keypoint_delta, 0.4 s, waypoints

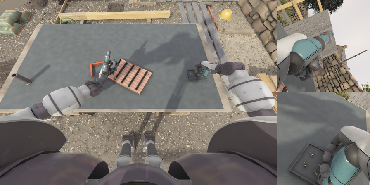R 484 709 455, -16 99 -4, -11 3 99, 0, tips 24 44 133, 27 73 136, 8 54 93. L -111 517 406, 96 -27 8, 11 9 -99, 0, tips 86 -117 98, 32 -48 85, 7 -43 73. Base. Head 0 68. Camera 725, 0 93 38, 100 0 0

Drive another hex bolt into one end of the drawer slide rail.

R498512502501500498500500498t499500500i500499500m500500500 L500506500498496501498496501t497498500i500499495m500497497 B500500500
